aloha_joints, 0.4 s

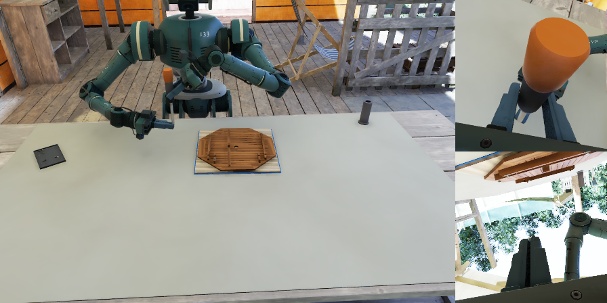R joints 22 49 -38 108 -51 43 -78, 427 -79 136, 17 98 -11, -98 18 0, 2. L joints 67 25 -54 111 -99 68 -4, 429 -67 270, 13 -79 -60, -99 -16 0, 29. Torso joints 331. Base. Camera 1610 95 793, -83 3 -55, 5 100 -1
[1.169, 0.431, -0.934, 1.935, -1.721, 1.190, -0.071, 0.26, 0.380, 0.852, -0.658, 1.878, -0.895, 0.751, -1.368, 0.02, 0.331, 0.000, 0.000, 0.000]

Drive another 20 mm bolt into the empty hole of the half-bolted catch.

[1.164, 0.432, -0.937, 1.936, -1.727, 1.185, -0.072, 0.00, 0.370, 0.843, -0.655, 1.867, -0.890, 0.757, -1.386, 0.15, 0.332, 0.000, 0.000, 0.000]
